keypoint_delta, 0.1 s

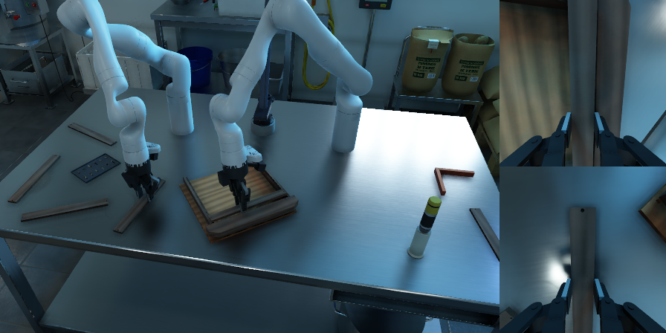R -351 886 1001, 0 100 0, 94 0 -35, 30. L -31 855 925, 12 98 -17, 43 -20 -88, 30. Camera 914, 0 61 79, 100 0 0

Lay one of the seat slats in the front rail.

R500500500509500497491500503 L499501500494502508502498492
